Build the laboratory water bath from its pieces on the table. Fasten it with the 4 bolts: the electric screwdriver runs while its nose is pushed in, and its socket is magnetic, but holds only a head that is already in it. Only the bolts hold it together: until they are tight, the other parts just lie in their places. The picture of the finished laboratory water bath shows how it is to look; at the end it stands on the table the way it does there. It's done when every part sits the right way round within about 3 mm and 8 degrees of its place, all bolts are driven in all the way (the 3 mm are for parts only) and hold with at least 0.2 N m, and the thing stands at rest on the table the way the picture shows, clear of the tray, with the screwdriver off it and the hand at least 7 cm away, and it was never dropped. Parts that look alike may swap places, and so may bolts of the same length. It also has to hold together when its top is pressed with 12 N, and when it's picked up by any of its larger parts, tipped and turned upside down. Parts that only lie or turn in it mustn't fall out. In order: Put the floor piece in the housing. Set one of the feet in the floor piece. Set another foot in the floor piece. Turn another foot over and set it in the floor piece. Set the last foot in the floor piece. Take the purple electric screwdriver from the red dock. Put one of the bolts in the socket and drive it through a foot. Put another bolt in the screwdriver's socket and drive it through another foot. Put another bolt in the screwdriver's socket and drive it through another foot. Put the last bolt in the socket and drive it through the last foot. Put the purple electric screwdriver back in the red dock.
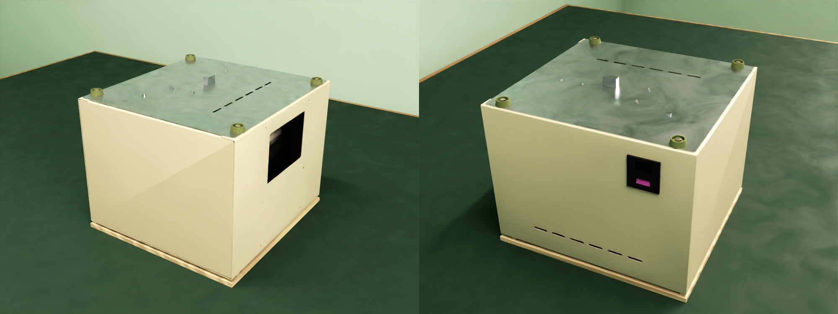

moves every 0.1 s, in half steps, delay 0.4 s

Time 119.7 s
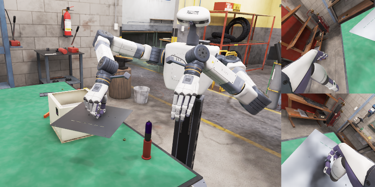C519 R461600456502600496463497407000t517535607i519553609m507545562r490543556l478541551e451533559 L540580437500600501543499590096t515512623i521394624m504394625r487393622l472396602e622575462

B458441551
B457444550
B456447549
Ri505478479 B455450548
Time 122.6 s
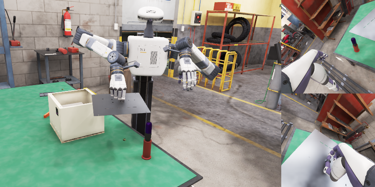C519 R482600500504600498516497401000t517535607i519553609m507545562r490543556l478541551e418533583 L559580525500600501490499600096t515512623i521394624m504394625r487393622l472396602e615575590

hold
hold
hold
hold
hold
Rt505522485
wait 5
Rt503523485
hold
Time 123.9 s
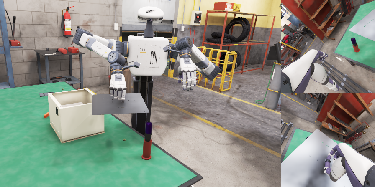C519 R482600500504600498516497401000t518535607i519552609m507545562r490543556l478541551e418533583 L559580525500600501490499600096t515512623i521394624m504394625r487393622l472396602e615575590

hold
hold
hold
hold
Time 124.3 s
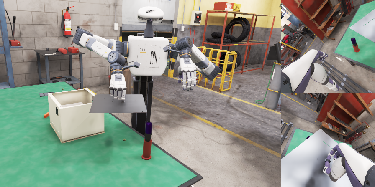C519 R482600500504600498516497401000t519535607i519552609m507545562r490543556l478541551e418533583 L559580525500600501490499600096t515512623i521394624m504394625r487393622l472396602e615575590

hold
hold
hold
hold
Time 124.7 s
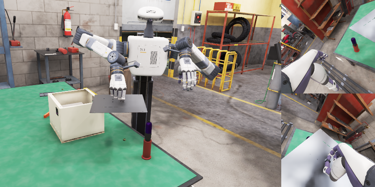C519 R482600500504600498516497401000t519535607i519552609m507545562r490543556l478541551e418533583 L559580525500600501490499600096t515512623i521394624m504394625r487393622l472396602e615575590

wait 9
R500486504500494500500
R497472508500484500500
R485470517498478501500
R469480526498474501500
R457492533499472498500
R451496533499470498500
R448498537500470500500
R449496534500470500500
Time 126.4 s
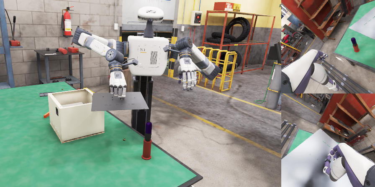C519 R480596502504600498526497404000t519535607i519552609m507545562r490543556l478541551e412534586 L559580525500600501490499600096t515512623i521394624m504394625r487393622l472396602e615575590

R451496533500470500500t502523484
R455496534500470500500e463518535
R455496534500470500500
R455496534500470500500
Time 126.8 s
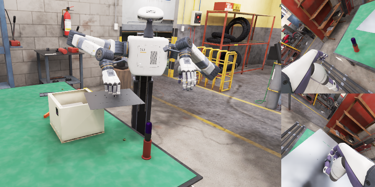C519 R470596509505600498546496411000t519535607i519552609m507545562r490543556l478541551e401538594 L559580525500600501490499600096t515512623i521394624m504394625r487393622l472396602e615575590

R455498532502472499500
R456496529500472500500
R456496529500470500500
R456496529500470500500
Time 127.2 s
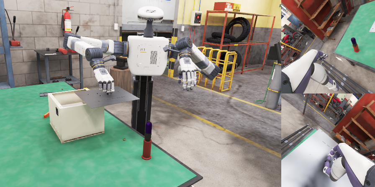C519 R461596515505600499563496422000t518535607i519552609m507545562r490543556l478541551e394542602 L559580525500600501490499600096t515512623i521394624m504394625r487393622l472396602e615575591

R454496530500470500500
R452496531500470500500
R452496531500472500500
R454496530501472502500
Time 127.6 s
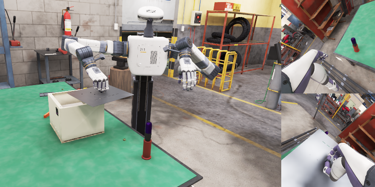C519 R452596521506600500577496436000t518535607i519552609m507545562r490543556l478541551e390546607 L559580525500600501490499600096t515512623i521394624m504394625r487393622l472396602e615575591

R456496529501472502500
R456494529500470500500
R456496529500470500500
R454496530502470499500e496498510
